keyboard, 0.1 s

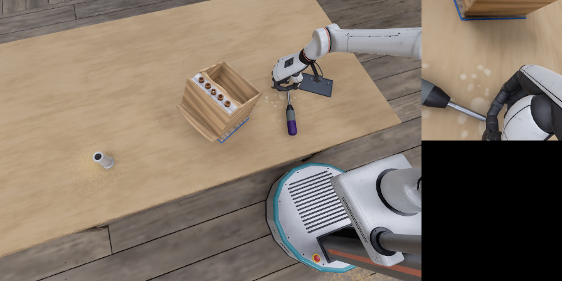R 373 827 564, 38 92 -1, -91 38 19, 0, tips 25 59 154, 27 72 157, 9 63 94, -14 60 83, -31 58 76. Base. Camera 838, 2 94 35, 100 -3 0

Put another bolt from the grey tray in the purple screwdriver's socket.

> w2 little 0 0 -1
